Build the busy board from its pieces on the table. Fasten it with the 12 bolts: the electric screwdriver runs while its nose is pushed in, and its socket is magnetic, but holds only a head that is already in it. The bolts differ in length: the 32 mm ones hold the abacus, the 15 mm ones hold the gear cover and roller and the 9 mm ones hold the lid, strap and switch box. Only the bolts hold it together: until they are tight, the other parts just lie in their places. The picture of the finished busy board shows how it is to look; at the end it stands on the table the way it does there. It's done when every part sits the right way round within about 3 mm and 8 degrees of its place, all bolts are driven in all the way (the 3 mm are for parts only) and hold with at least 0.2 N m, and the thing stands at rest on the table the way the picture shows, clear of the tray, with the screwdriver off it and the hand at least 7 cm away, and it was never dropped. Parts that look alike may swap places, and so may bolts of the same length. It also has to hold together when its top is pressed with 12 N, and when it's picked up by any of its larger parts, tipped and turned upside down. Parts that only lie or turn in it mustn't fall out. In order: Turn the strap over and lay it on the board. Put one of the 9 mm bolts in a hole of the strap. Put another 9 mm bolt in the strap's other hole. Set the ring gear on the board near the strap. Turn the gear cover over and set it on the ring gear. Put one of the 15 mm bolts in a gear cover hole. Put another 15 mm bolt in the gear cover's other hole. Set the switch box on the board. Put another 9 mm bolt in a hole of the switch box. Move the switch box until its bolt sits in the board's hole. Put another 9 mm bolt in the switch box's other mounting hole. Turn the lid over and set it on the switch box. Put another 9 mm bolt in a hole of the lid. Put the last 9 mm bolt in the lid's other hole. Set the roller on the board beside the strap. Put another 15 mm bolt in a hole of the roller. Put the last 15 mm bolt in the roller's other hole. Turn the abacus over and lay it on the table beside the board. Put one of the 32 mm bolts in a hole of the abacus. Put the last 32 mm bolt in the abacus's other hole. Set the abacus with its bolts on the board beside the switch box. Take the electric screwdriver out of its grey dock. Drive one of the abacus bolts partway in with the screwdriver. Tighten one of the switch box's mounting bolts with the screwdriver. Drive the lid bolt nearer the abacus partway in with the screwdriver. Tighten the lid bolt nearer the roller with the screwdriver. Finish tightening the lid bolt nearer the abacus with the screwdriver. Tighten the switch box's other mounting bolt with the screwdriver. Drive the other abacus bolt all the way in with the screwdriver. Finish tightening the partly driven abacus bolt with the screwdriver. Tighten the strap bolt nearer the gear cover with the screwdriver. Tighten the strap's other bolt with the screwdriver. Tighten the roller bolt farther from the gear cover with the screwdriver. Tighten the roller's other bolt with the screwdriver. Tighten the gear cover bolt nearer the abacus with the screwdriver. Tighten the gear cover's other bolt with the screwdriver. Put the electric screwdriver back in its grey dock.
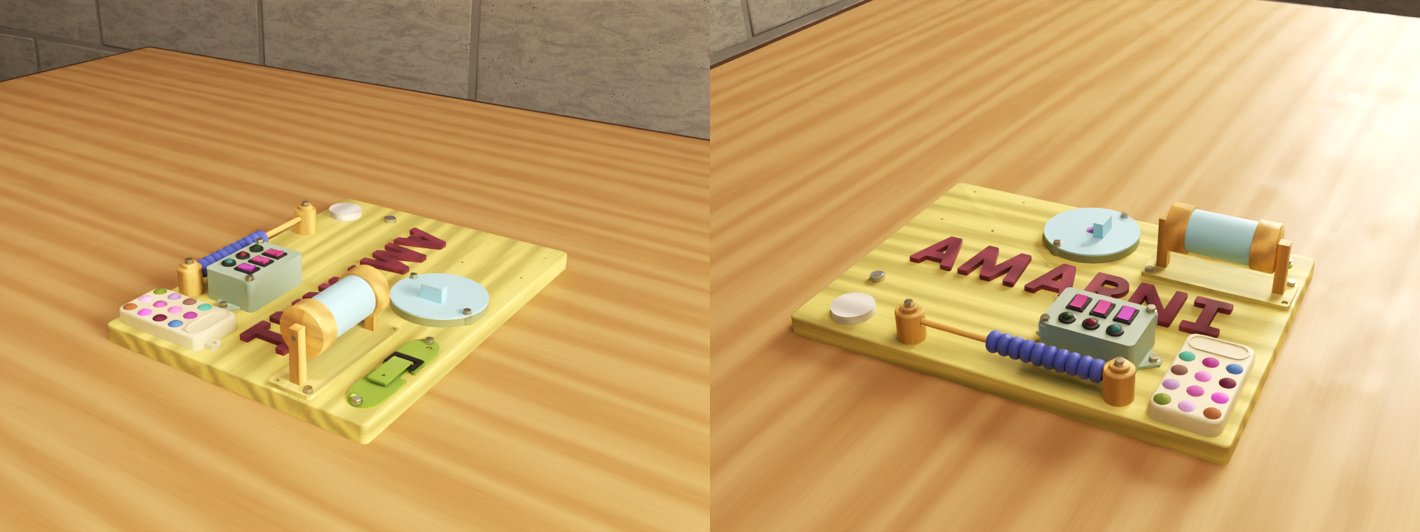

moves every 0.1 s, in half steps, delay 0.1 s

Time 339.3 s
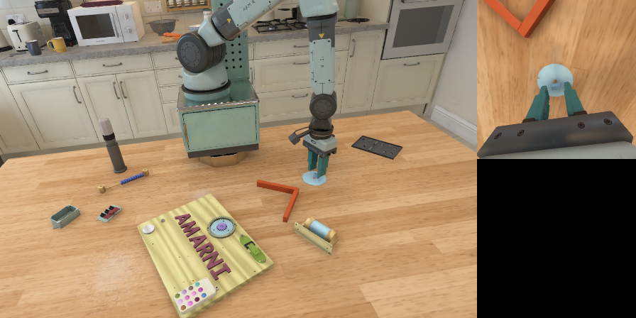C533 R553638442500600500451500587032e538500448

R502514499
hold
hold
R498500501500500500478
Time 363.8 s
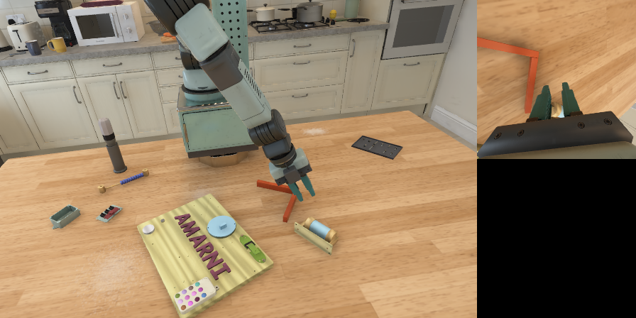C533 R542629409549587500587451495024e467512401

R582500575535520477500
R579500574537516481500
R580498575540514481500
R580498575539512484500
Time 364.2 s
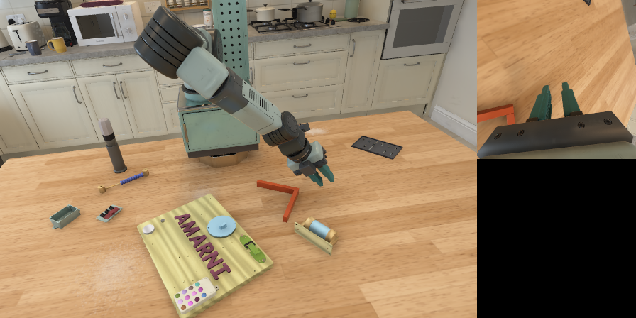C533 R559629424562577513577443470024e466530396

R584498574543512487500
R582500570543510491500
R584506569542508494500
R585508568540506495500
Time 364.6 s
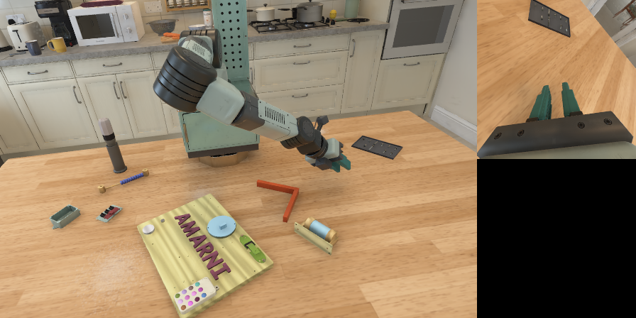C533 R576629439570565529569450448024e475546394

R588508569539506498500
R587506567538504500500
R585504568537502501500
R582502570535500502500
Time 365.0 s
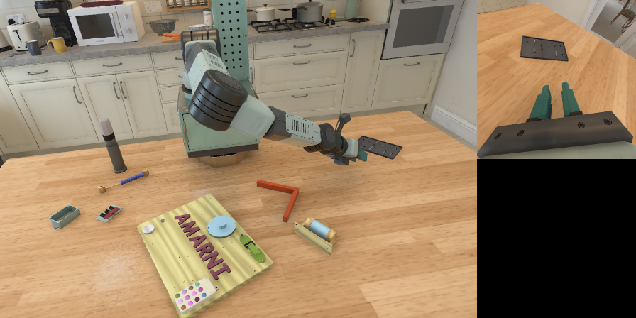C533 R594630453571554544567466434024e492556398

R579500569533500503500
R579500569532500506500
R580502567531500507500
R577506561528498506500
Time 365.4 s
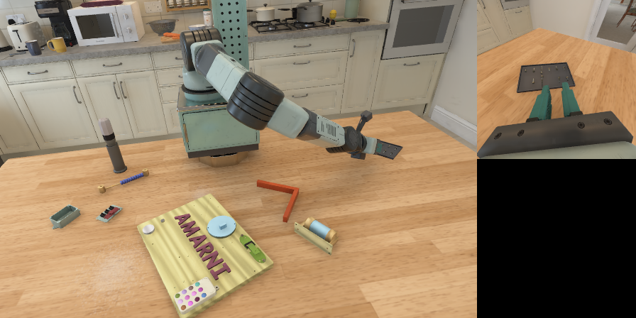C533 R611630468570545556568486428024e512558406

R570506556523498506500
R554510542518498504500
R529516521510500502500
R510518506
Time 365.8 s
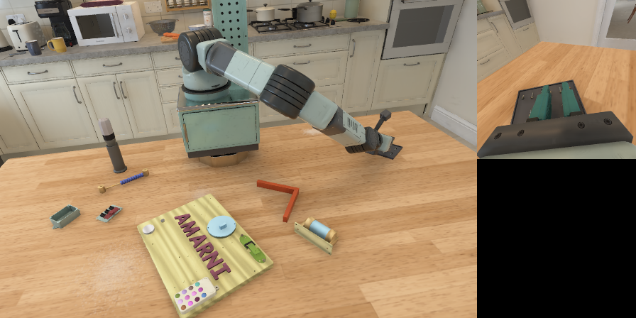C533 R623632478567538564569499428024e526559416

hold
hold
hold
R500500500
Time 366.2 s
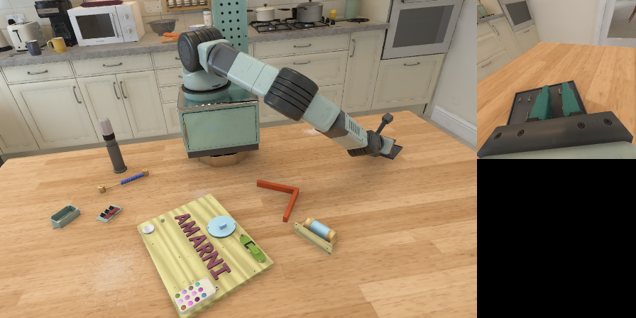C533 R624634478567537564569500427024e526560416

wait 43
R500500500500500500492
R503506501
R508512503501496502488
R512514505
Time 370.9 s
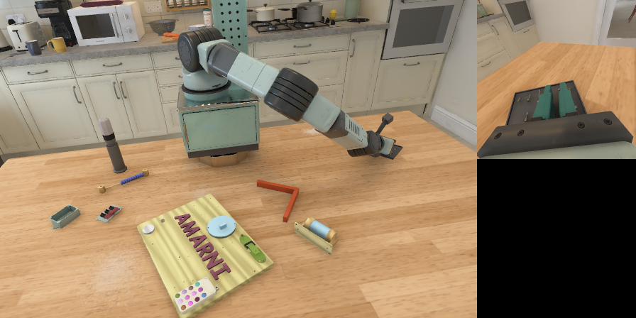C533 R625635478567538564569500428012e527561417

R511510508500496500500
R509510509
R510508511
R506508508
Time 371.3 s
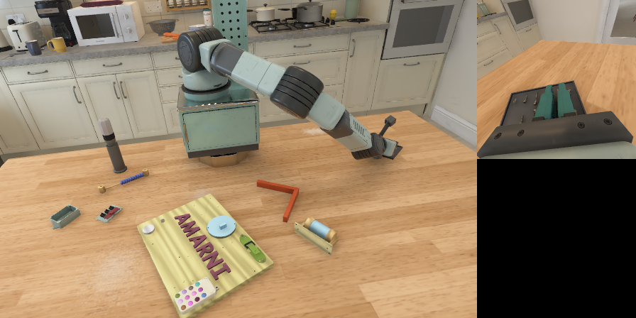C533 R627637480565537566571500429012e530561420

R504504503
hold
R500500500500500500488
hold
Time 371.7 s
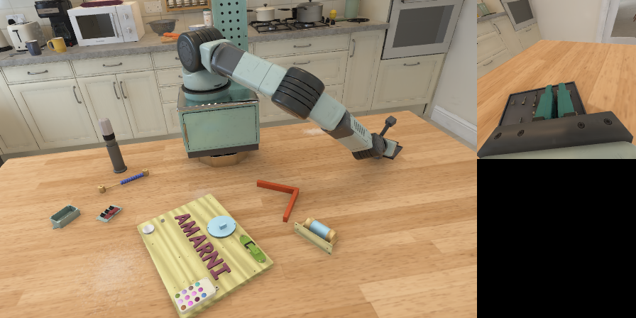C533 R627637481566537565571500429012e531562421

hold
hold
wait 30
R499494498
R496484497497500499500
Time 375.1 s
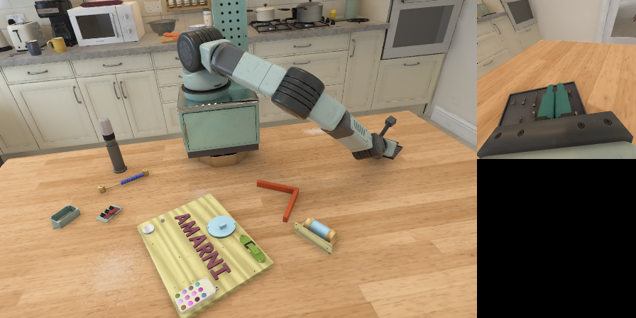C533 R627637481566537566571500429006e531562421

R484474486494500497500
R465468467487500493500
R444474448479500491500
R426482437473498487500
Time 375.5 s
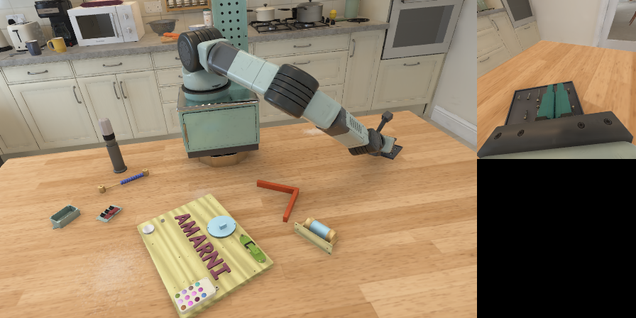C533 R621632474568540562570491429006e522557413

R417490433469498484500
R418492430468498485500
R421494431464496487500
R422490428462496488500
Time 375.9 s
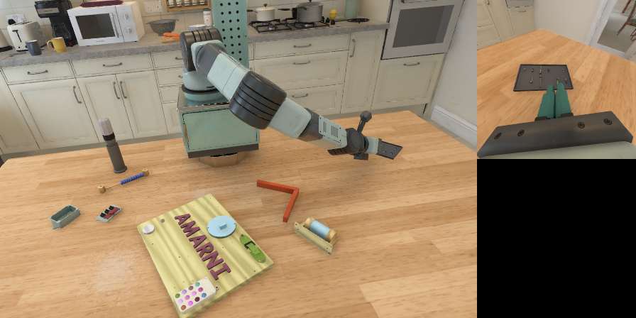C533 R604630460571547552569467435006e500557401

R423492430460494489500
R425498435460494489500
R423504434457492491500
R419504432455492492500
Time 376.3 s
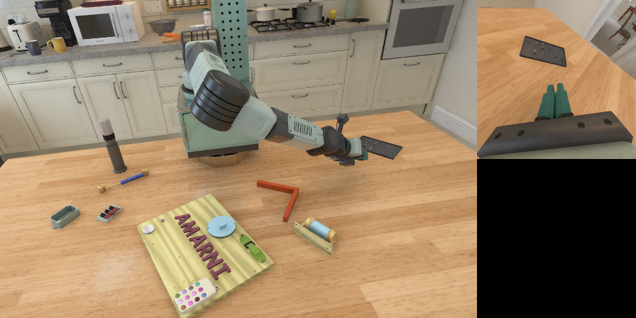C533 R588629446574554540568445451006e481553395

R417500428453490493500
R413500428451488496500
R413500428450484499500
R413500428448482500500
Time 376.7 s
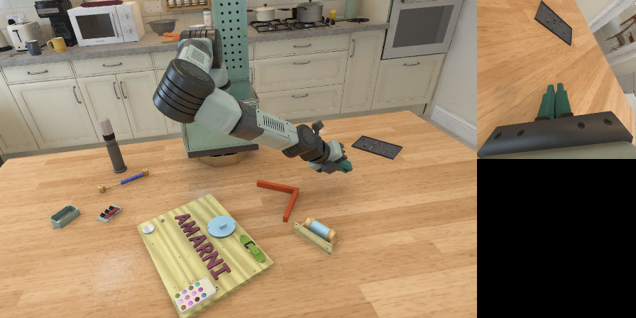C533 R570629431573564526568430479006e465543394

R416498429450482504500
R414498430449480506500
R415496432452478507500
R415498427451476510500
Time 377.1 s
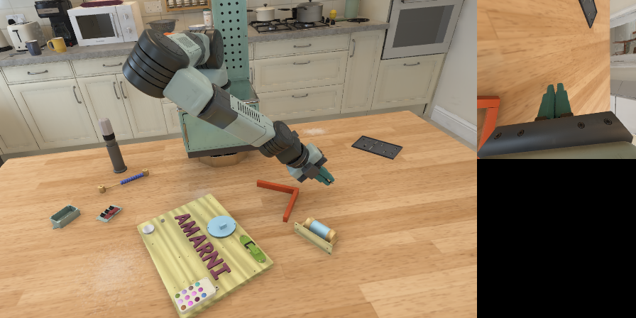C533 R552628417568572511571431515006e454529397

R418498430454476515500
R420496433455474517500
R415494436457470518500
R409494439461468520500
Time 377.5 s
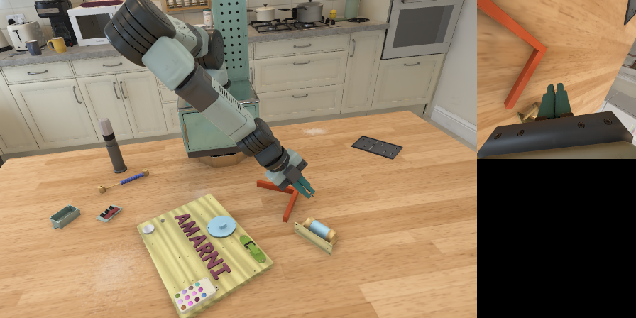C533 R535628403559581499571449549006e451515401

R407494438465468523500
R403496440467468524500
R402498445470466525500
R402498454473464526500
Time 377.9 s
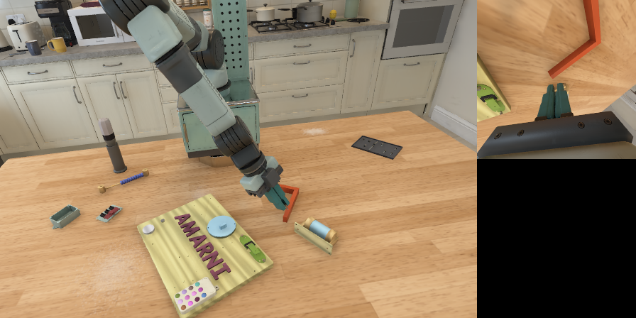C533 R515627391547588491562475574006e450503407

R399496462477464525500
R393496472479462525500
R391498482483462524500
R392500491486462525500
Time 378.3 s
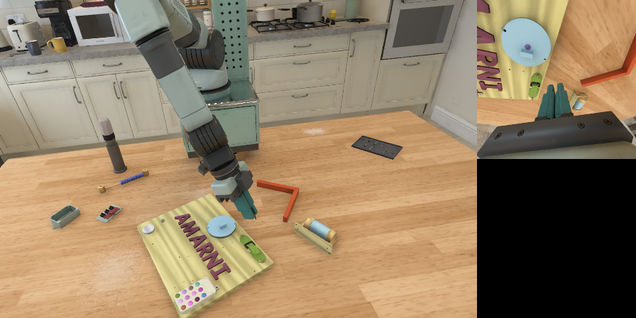C533 R493626385534593488542497591006e446497412

R398504499490464523500
R414512513494468519500
R430516516497474515500
R456518514498482510500
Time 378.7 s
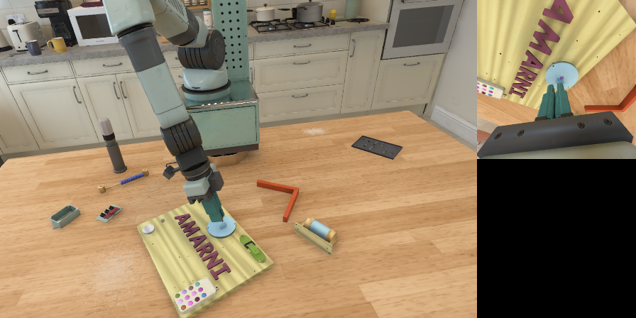C533 R475628386523597489520506598006e443495415

R477514508499490507500
R490508503
hold
hold
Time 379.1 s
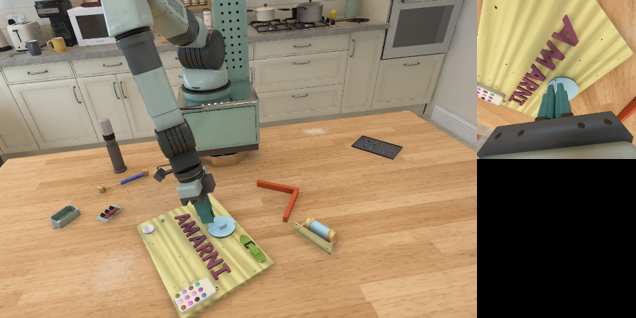C533 R472630387520597490515507599006e443495414

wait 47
R498502501
R495504498
R491506500
R491506500
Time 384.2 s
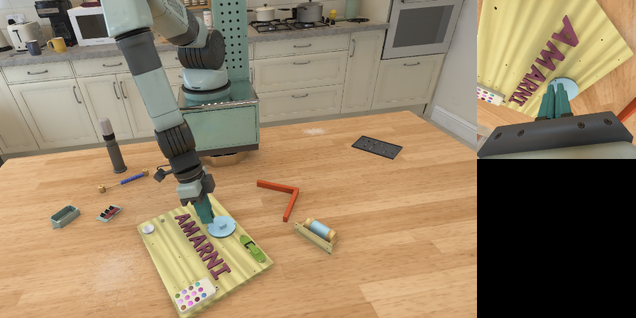C533 R471630387521597490515507599006e442496414

R492506502
R489506501
R489508501
R491508500
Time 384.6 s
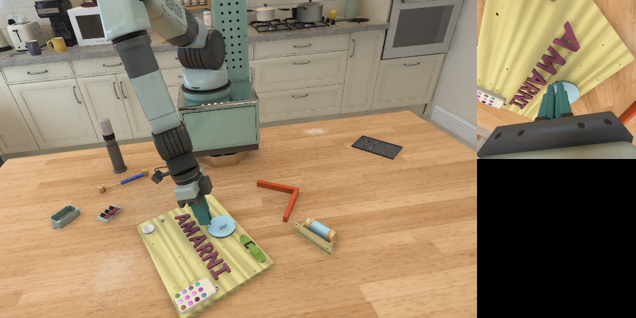C533 R469631387521597490515507599006e441497414

R493508499
R496506500
R498506501
R500506500
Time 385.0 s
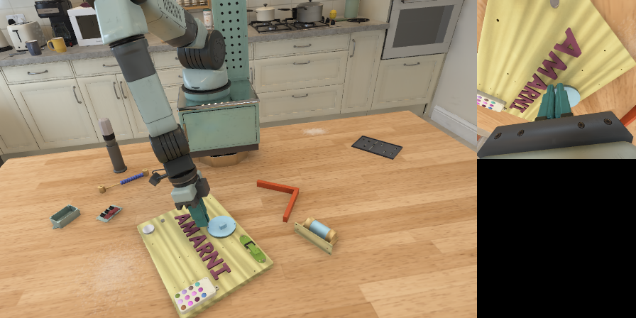C533 R468633387521597490515507599006e440498413

R500506500
R502508499
R502508499
R502506499
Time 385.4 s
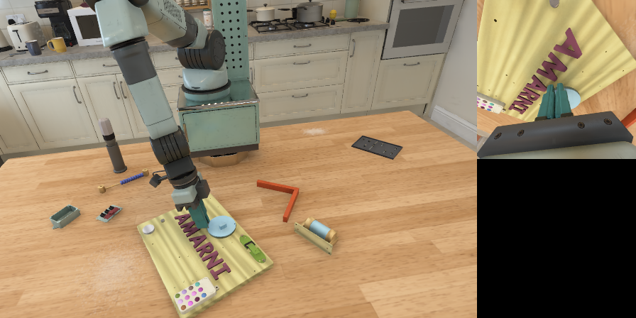C533 R468634387520597490515507599006e441499412

R502506499
R502506499
R500506500
hold
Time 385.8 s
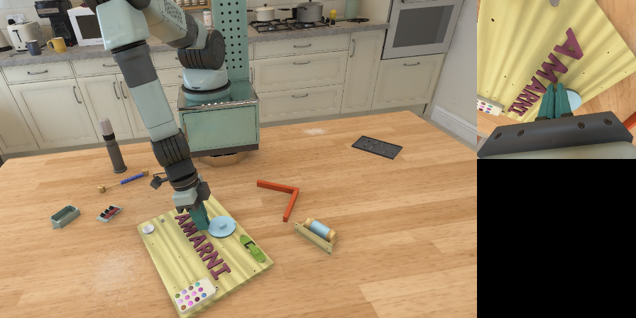C533 R468636387520597490515507599006e441500411

hold
hold
hold
hold
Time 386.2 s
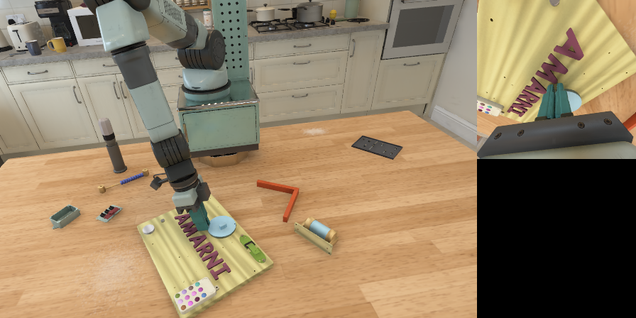C533 R468636387521597490515507599006e441500411

R500500500500500500514
R500500500500500500506
hold
hold
hold
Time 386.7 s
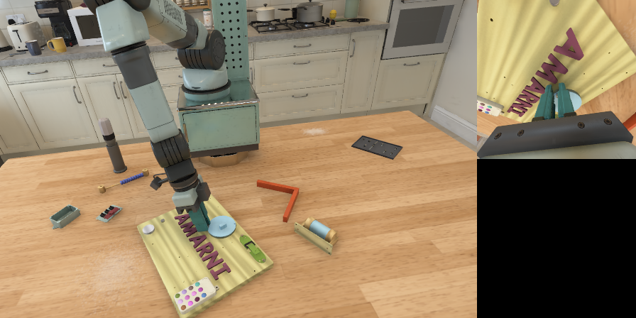C533 R468636387521597490515507599012e441500411

hold
hold
hold
hold
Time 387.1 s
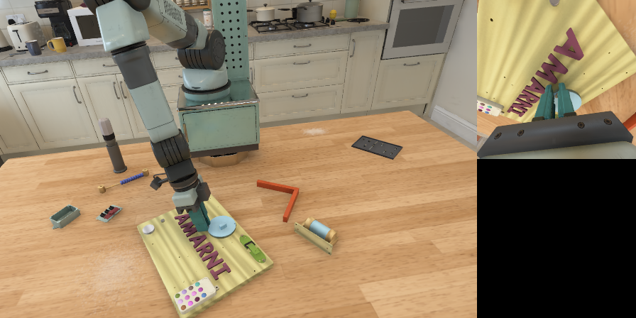C533 R468636387521597490515507599012e441500411

hold
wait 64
R503490501
R504476500499500498500
R520464494500508496500
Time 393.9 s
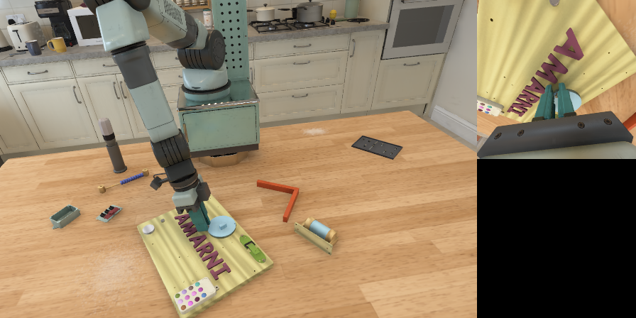C533 R468635387521597490515507599012e441499412

R544460488503520492504
R576470490504530487500
R598486494506538481500
R608496500509542479500
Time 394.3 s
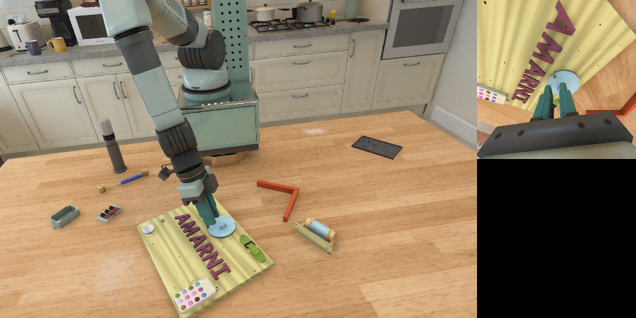C533 R479628385526596488531504595016e445495413

R611498505513542477500
R605500515515540476500
R603504525517540476504
R599504534519538476500e507534478
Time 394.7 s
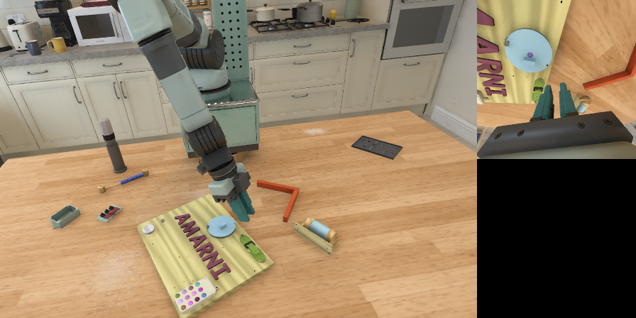C533 R502628387537592487557488581016e451500409

R598502541524538476500
R598498550528538476500
R598496553528536476504
R598496562531536477500
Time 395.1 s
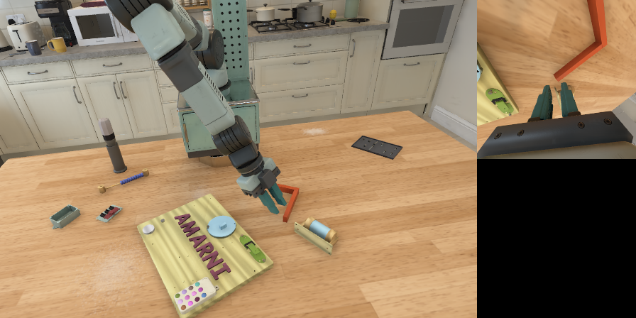C533 R522628396549587491573465559024e453507404

R590496568535534480500
R584498571539532480500
R585504573542530480500
R584508571544530484500
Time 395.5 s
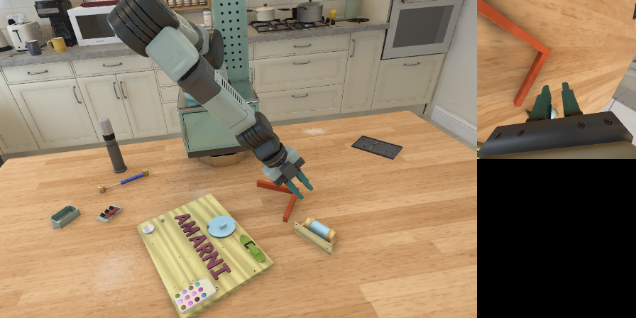C533 R541628410560580499577443528024e454520399

R586508574544528486500
R582506575545526488500
R578502576549524490500
R575500578551524494500
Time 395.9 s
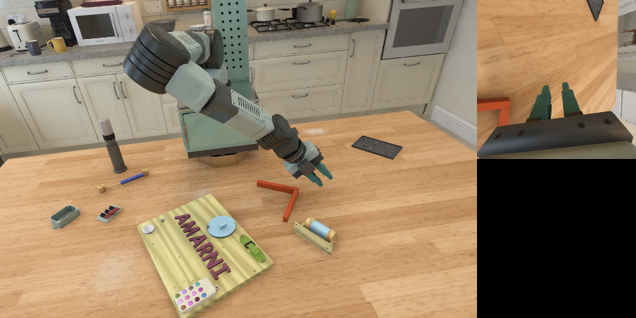C533 R558629426568573511573433493024e460537395

R572498582550522496500
R573502584551520498500
R574506585552518500500
R570506583549514504500e557578509
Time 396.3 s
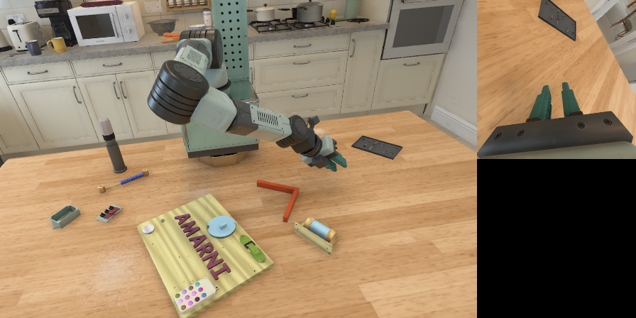C533 R574629443572564526568441457024e469554395

R570502586548514506500
R566500583548512509500
R563502587548510511500
R567502585547510512500
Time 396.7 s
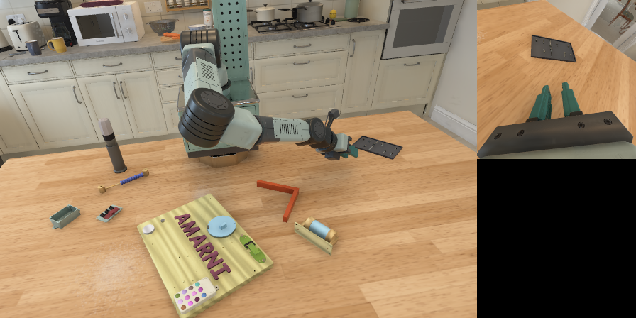C533 R588630460572557541566464434024e483566398

R569502584543508514500
R564502579539506514500
R554502569533504512500
R536508547523504509500
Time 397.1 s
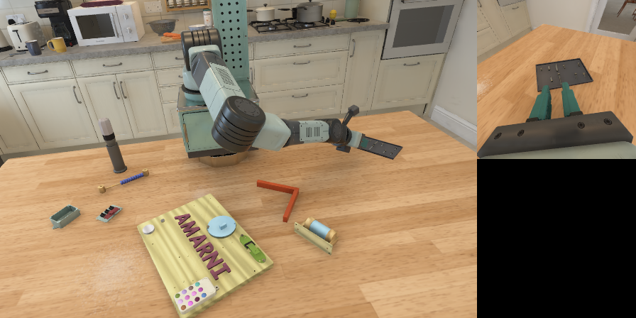C533 R601631477569550553564491424024e500572404

R519516524512502505500
R505516506
hold
R499502498
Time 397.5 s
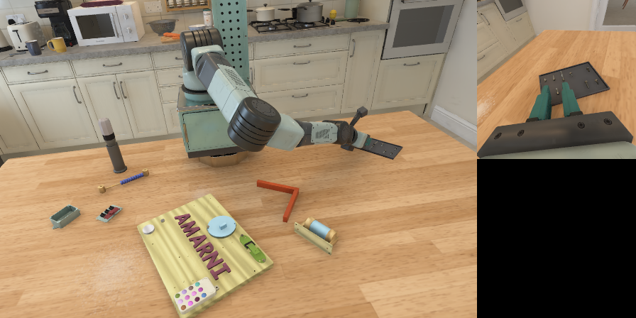C533 R605633482568547556564500423024e503573406

hold
hold
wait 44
R501502502502498499496
R502506504502494499500
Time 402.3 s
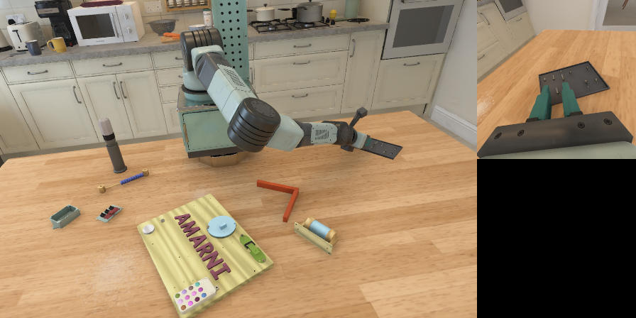C533 R605633481568547556564500423024e503573406

R503508505500488500490
R505510506501482502500
R509510504500478500500
R509508504500482500500e577422539
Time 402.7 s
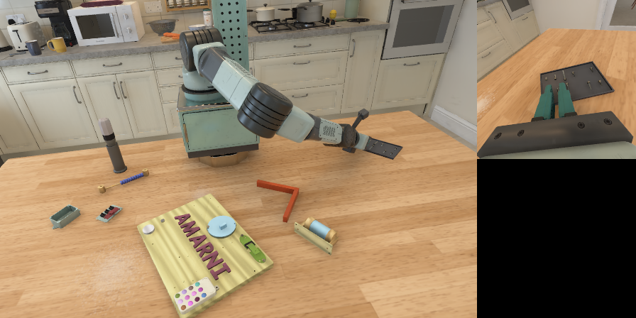C533 R606635483562547563571501429013e517557409

R505510506498490501500
R505510509
R505510509500498500503
hold
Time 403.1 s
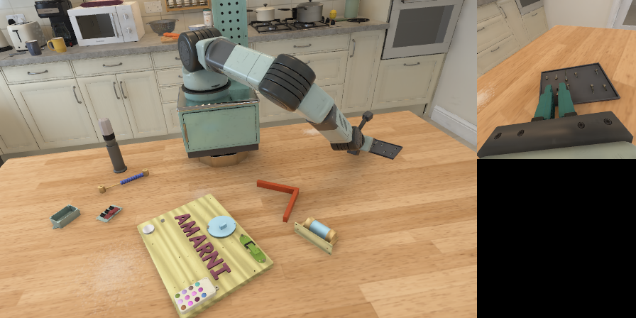C533 R607637484558547566575500434013e523553413

R501502502
R500500500500500500484
hold
hold
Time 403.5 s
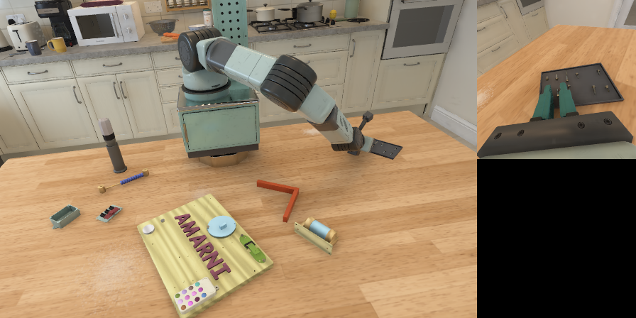C533 R607637484557547567576500435007e524553414

hold
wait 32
R499494498
R497484495498502501500
R485478481495504503500
